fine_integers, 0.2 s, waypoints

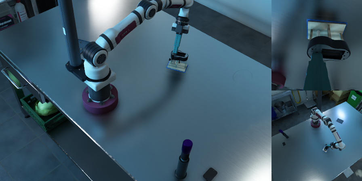R 450 -74 98, -44 -21 -87, 40 -91 2, 0. Camera -563 -808 1102, 48 49 -73, 72 -70 1
45050,-7396,9790,28640,5989,-7485,0

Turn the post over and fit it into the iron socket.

45099,-7667,10596,28900,6075,-7038,0
